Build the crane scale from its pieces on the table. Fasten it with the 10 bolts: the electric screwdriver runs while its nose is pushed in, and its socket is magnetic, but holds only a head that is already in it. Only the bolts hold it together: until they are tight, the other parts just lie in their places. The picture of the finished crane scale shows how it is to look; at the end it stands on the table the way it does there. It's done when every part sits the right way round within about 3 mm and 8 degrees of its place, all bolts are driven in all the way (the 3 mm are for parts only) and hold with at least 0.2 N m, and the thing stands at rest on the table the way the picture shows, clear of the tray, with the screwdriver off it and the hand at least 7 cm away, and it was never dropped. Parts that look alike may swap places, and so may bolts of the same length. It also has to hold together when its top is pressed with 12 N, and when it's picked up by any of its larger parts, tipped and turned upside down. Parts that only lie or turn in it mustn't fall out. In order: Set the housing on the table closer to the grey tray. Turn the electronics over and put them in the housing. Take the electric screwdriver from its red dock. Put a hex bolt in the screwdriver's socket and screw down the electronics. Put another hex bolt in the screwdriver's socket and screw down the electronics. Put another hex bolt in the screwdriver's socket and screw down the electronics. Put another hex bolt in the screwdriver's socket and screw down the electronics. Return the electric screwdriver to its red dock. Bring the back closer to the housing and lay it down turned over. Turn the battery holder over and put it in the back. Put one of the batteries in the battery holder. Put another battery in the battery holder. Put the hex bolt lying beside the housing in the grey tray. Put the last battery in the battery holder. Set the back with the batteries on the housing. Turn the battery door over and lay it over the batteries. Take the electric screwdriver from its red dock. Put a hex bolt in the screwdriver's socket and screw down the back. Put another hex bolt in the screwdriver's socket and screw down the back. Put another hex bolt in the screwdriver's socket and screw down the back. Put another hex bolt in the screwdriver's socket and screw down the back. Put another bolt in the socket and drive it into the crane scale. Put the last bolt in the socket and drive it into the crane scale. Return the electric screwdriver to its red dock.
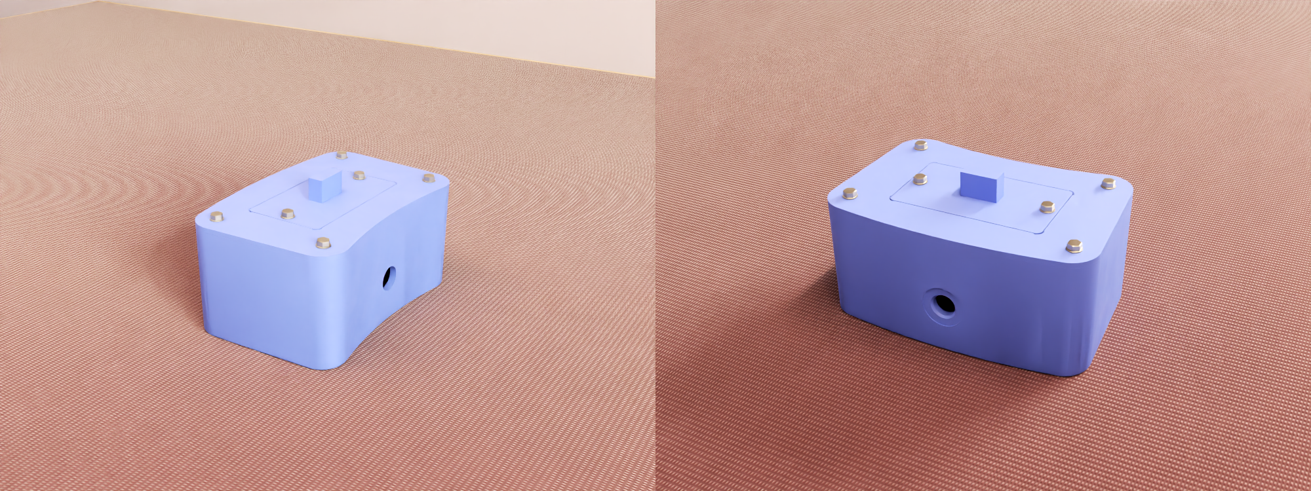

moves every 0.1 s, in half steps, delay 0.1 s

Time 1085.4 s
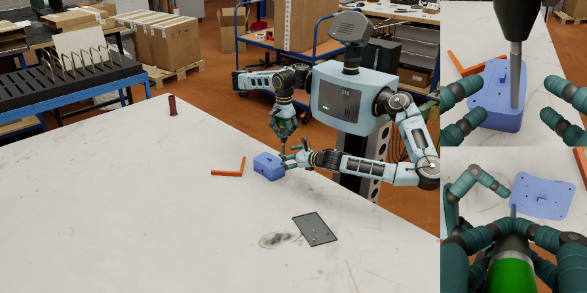C531 R548685578498600498425500566000t520494626i519505626m481512630r481484630e512653642 L550708574436531571574499567054t519535618i519465618m481465618r481535618e656689506

hold
hold
hold
Re502526492
L507498495496500497500
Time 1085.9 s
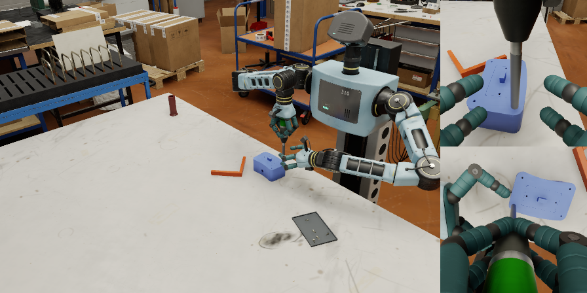C531 R548685578498600498425500566000t520494626i519505626m481512630r481484630e512653642 L550708574436531571574499567054t519535618i519465618m481465618r481535618e656689506

L520496483491500492500
L535492468483500484500
L550492453474498477500
L555494449468494467500
